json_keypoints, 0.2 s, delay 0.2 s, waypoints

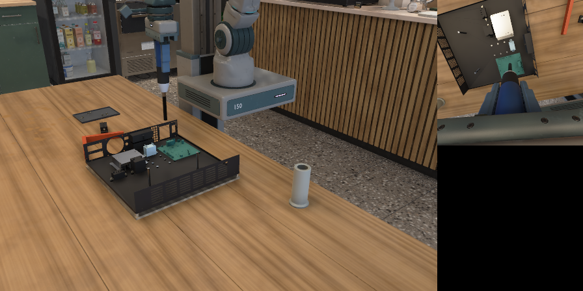R 217 -369 1038, 0 -1 -100, -99 14 0, 32. Base. Camera 1146 -868 1304, -72 54 -43, 59 80 0
{"arm": {"points": [216.6, -368.0, 1158.3, 242.9, -372.4, 1038.4, 191.1, -364.9, 1038.2]}, "base": [0.0, 0.0, 0.000]}

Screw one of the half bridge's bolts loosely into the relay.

{"arm": {"points": [77.2, -412.4, 1148.9, 86.9, -417.1, 1028.9, 67.9, -409.8, 1028.8]}, "base": [0.0, -0.1, -0.001]}
